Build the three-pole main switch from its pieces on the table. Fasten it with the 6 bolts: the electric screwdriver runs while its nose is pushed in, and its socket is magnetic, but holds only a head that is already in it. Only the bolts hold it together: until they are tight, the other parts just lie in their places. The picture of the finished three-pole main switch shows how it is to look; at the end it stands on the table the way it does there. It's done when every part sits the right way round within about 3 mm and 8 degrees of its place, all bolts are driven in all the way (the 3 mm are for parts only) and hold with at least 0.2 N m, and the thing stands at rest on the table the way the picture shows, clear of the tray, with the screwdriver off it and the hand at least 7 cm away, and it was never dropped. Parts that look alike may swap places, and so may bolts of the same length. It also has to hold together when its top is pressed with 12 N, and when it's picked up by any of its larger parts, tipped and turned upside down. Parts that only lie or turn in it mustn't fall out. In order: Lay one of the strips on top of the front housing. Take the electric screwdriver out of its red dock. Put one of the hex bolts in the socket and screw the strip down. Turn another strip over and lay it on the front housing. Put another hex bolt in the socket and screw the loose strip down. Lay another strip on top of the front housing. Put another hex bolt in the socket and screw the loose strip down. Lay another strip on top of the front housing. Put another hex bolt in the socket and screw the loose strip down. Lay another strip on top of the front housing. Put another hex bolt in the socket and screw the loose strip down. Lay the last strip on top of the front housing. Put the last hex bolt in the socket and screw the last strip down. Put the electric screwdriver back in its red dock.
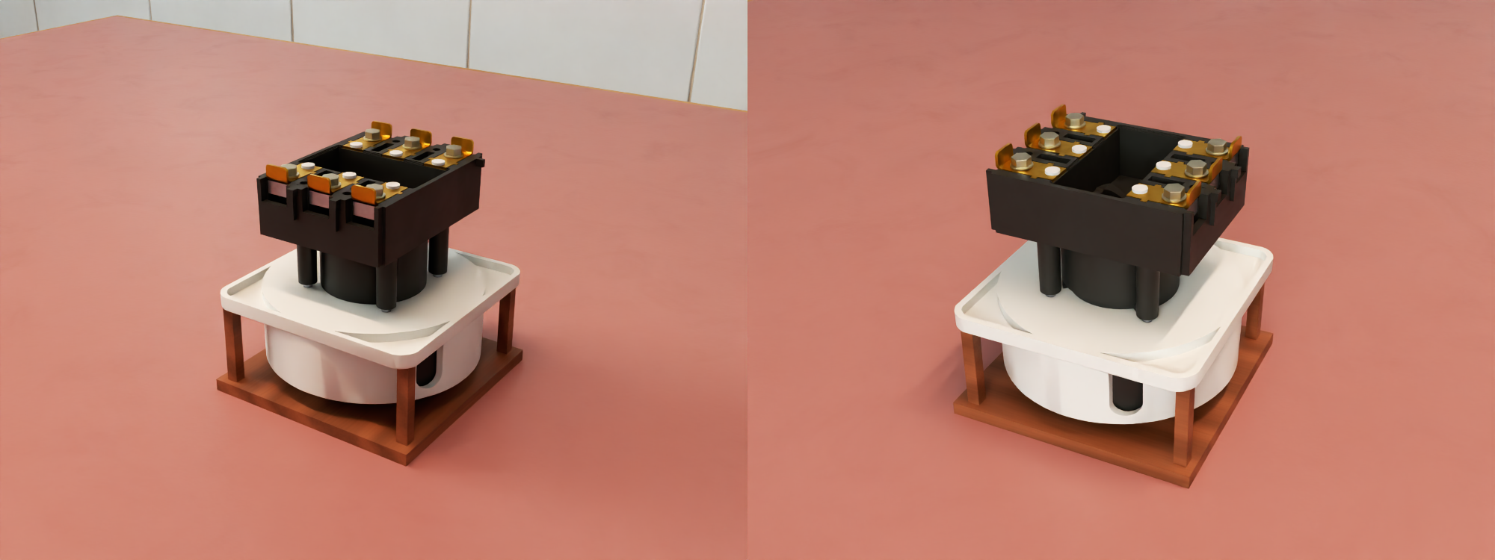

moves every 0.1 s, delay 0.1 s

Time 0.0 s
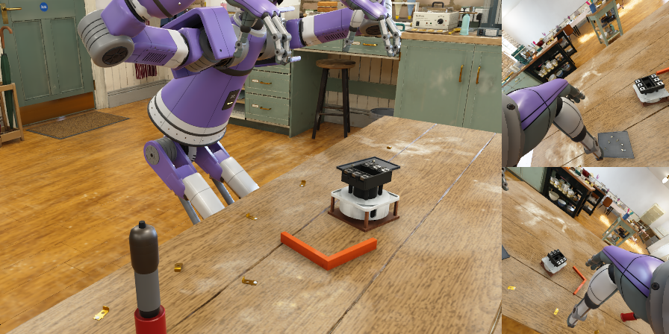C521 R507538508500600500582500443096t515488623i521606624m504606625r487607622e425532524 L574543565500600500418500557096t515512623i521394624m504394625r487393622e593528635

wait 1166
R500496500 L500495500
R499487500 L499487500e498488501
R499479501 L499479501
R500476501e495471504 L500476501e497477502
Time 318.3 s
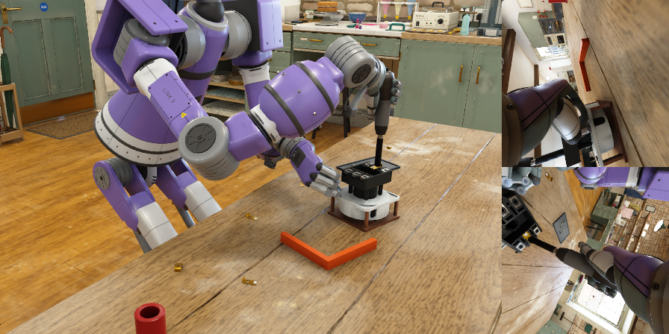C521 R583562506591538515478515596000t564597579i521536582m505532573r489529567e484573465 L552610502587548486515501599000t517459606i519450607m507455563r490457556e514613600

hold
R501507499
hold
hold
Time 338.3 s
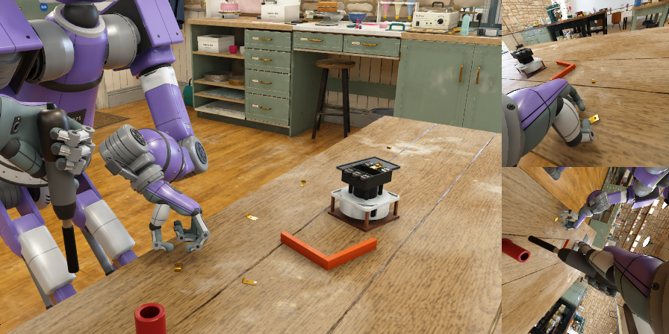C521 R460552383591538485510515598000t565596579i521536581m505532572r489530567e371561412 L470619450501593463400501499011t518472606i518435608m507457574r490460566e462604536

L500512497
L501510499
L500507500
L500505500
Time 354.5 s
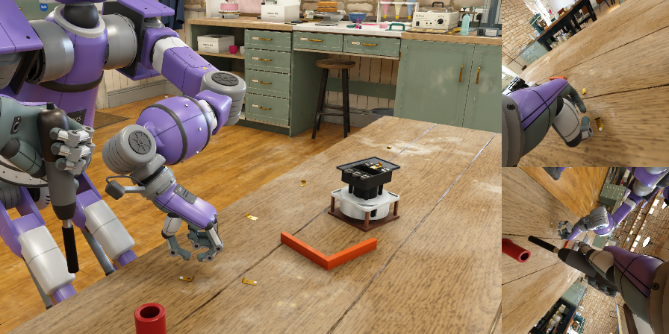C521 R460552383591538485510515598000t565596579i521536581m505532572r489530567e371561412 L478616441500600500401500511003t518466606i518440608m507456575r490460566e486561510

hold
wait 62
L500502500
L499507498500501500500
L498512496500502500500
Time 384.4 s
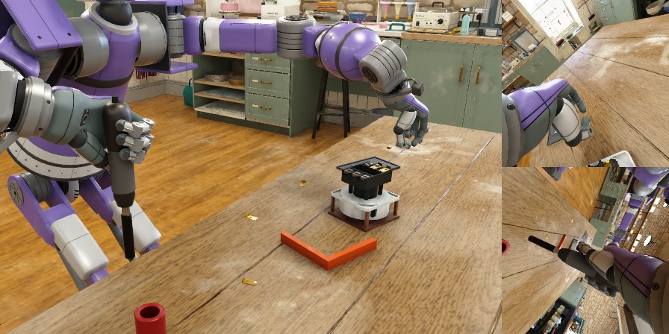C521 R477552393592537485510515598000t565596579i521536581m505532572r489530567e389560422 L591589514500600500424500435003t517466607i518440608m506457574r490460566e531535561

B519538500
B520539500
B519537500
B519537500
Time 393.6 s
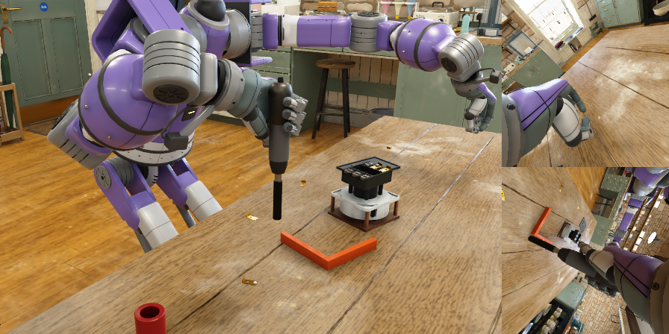C521 R525551420592538485510515598000t565596579i521536581m505532572r489530567e435560447 L637588540500600500424500435005t517467607i518439608m506456574r490460566e577535588

R520491532502496501500 L487492507500514500500
R524494539503496501500 L486497508500518500500
R525496542503496501500 L487499509500519500500
R525497543503496500500e513507502 L487500508500520501500
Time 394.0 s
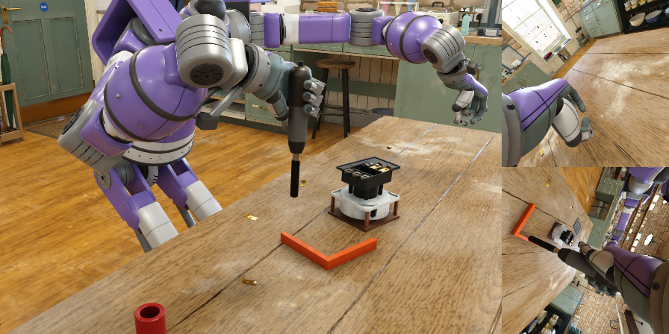C521 R534548434592539491505512599000t565596579i521536581m505532572r489530567e439562448 L631585543501600500412501452006t517468607i518438608m506456574r490460566e578533599

R525497543503495500500 L486501508500520501500
R524498542503495501500 L487501508500519500500
R525499542503496501500 L487502508500519500500e495498530
R526499542503496501500 L487502508500520501500
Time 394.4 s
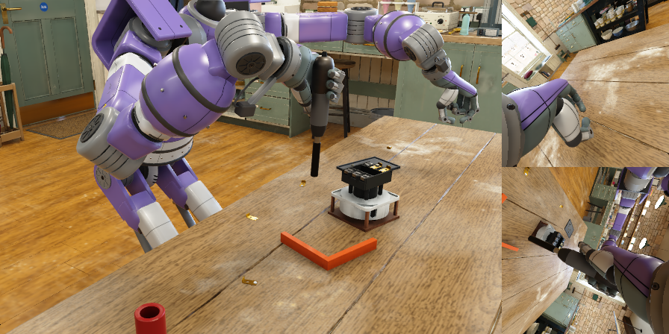C521 R544548453592540498498508600000t565596579i521536581m505532572r489530567e446565449 L626585546501600500402501480006t517468607i518438608m506456574r490460566e577533612

R526499543503495501500 L487502508500520501500
R525500542503496501500 L487503507500519501500
R526499542502496501500 L487502506499520500500
R526500543502496501500e528503505 L487503507499520500500
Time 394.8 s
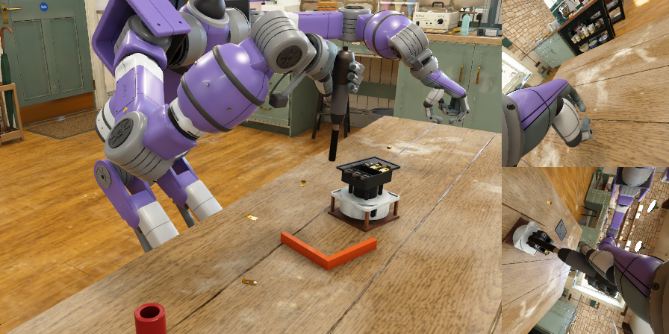C521 R555547471591541505493504600000t565596579i521536581m505532572r489530567e456568451 L620586549501600500400501509006t517468607i518438608m506456574r490460566e575533623

R526500543503495501500 L488503507500519500500e491501523
R525500542503495501500e530503509 L488503506500519501500
R524499542503496501500 L488502506499520501500e491499520
R524502543503496502500 L488505507500520500500
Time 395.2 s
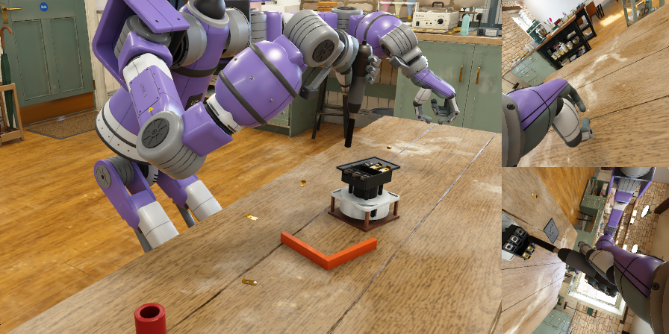C521 R566548490590541513486500599000t565596579i521536581m505532572r489530567e469568454 L614588552501600500407501538006t517468607i518438608m506456574r490460566e571534633

R525499542503495501500 L489501506499519500500
R524502540503495501500 L488504506500519501500
R523503538502496501500 L489503506500520500500
R517504529502497501500 L489503506500519500500
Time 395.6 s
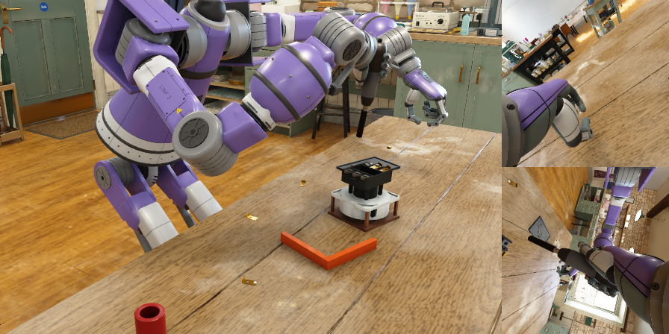C521 R577549508588542521479496598000t565596579i521536581m505532572r489530567e483570461 L609589554501600499422501563006t517468607i518438608m506456574r490460566e567534641

R511505519 L489503506500519500500
R505504510 L489504506500520500500
L489504506500520500500
R500500500 L489504506500520501500
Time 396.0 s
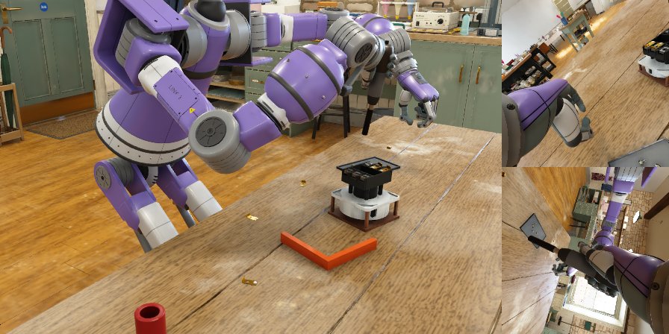C521 R581550516588542523477494597000t565596579i521536581m505532572r489530567e489570466 L605590557501600499443502582006t517468607i518438608m506456574r490460566e563535646

L490504506500520501500
L490504505500520500500
L490504505500520500500
L491504505500520500500
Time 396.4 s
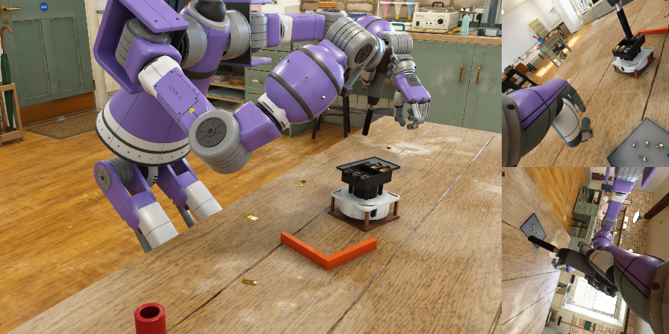C521 R581550516588542523477494597000t565596579i521536581m505532572r489530567e489571466 L600592559501600499470502595006t517468607i518438608m506456574r490460566e561536649

L491504504500519500500
L491504504500519501500
L491504504500520501500e502498497
L491504504500520500500
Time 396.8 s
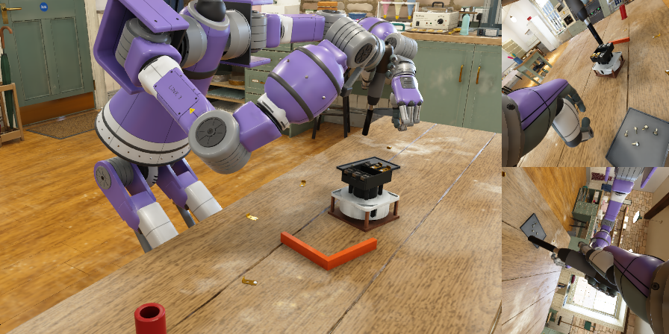C521 R581550515588542523477494597000t565596579i521536581m505532572r489530567e489571466 L596593561500600498498502600006t517468607i518438608m506456574r490460566e561537649

L491505504500520500500
L491506504500519500500
L492504504500520500500
L492504503500520500500
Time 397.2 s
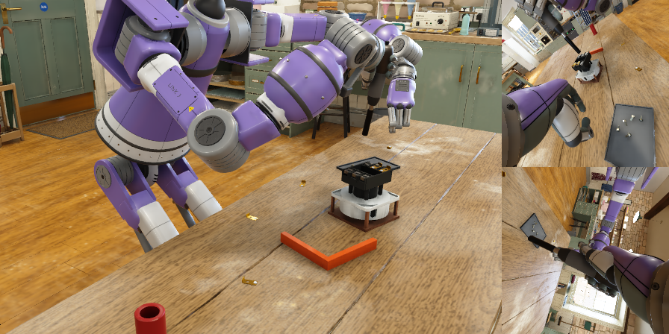C521 R581551515588542523477494597000t565596579i521536581m505532572r489530567e488570466 L593595563500600498527502596006t517468607i518438608m506456574r490460566e563537647

L492504503500520500500
L493505503500519500500
L493504503500519500500e507499489
L493504502501519500500
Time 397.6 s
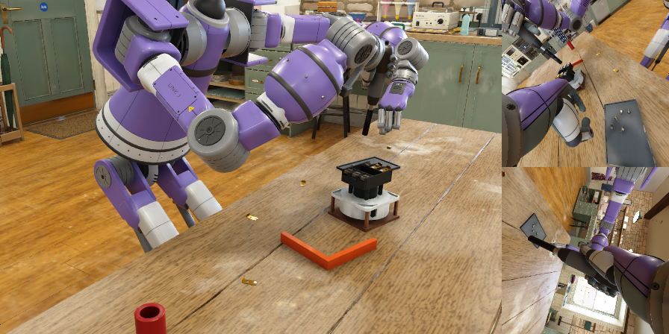C521 R581550515588542523477494597000t565596579i521536581m505532572r489530567e488570466 L589597564499600498554502584006t517468607i518438608m506456574r490460566e565538644

L494504502501519500500
L493505502500520500500
L493505503500520500500
L494505503501519500500
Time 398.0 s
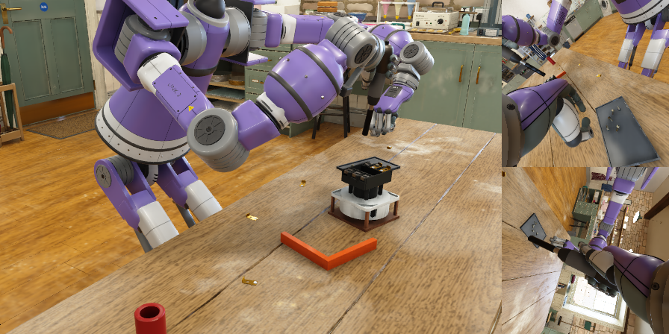C521 R581551515588542523477494597000t565596579i521536581m505532572r489530567e488570466 L586599565499600498576502565006t517468607i518438608m506456574r490460566e568539639

L494505502501520500500
L494505502500520500500e508500486
L495505501500519500500
L495504501500519500500
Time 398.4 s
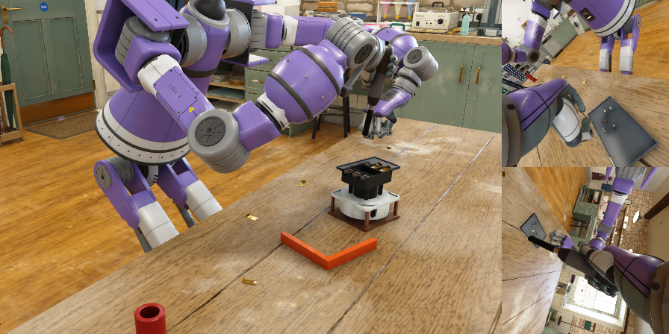C521 R581551515588542523477494597000t565596579i521536581m505532572r489530567e488570466 L584602566499600499591502540006t517468607i518438608m506456574r490460566e571540634

L495504501500520500500
L495505502501520500500
R500500500 L496504501501519500500
L496504501500519500500
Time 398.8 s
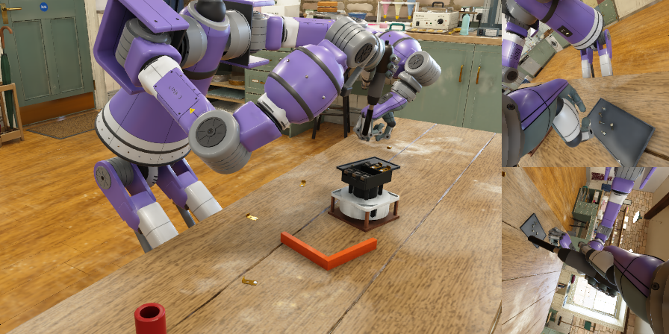C521 R581550515588542523477494597000t565596579i521536581m505532572r489530567e489571466 L582603566499600499599501512006t517468607i518438608m506456574r490460566e573541628

L495505500500520500500
L496505500500520500500e504499486
L496505500501519500500
L496504501501519500500
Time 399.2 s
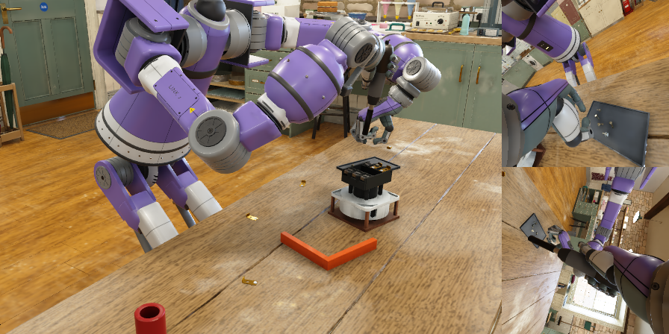C521 R581550516588542523477494597000t565596579i521536581m505532572r489530567e489570466 L580605566498600499598501482006t517468607i518438608m506456574r490460566e575541623

L496505501500519500500
L496505500500519500500
L497505500500520500500
L497505500500519500500e502499489
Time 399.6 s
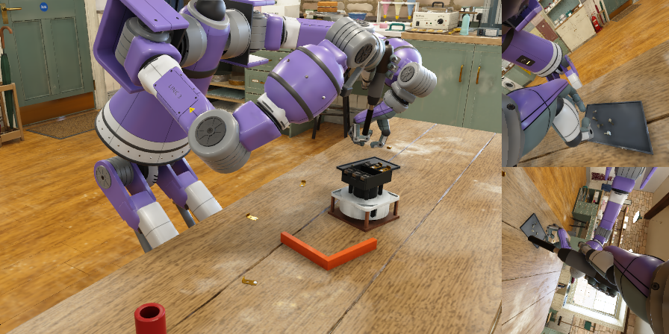C521 R581550516588542523477494597000t565596579i521536581m505532572r489530567e489570466 L578608567498600500589502455006t517468607i518438608m506456574r490460566e576542618

L497505500500519500500
L497504500500519500500
L497505500500520500500
L498505500500520500500
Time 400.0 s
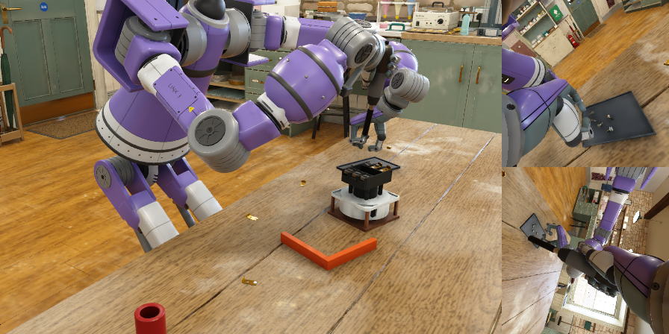C521 R581550516588542523477494597000t565596579i521536581m505532572r489530567e488570466 L577610567498600500573502431006t517468607i518438608m506456574r490460566e577542614

L498506500501520500500
L497506499501519500500e502499492
L497507499500517499500e502495492
L498508499500514499500
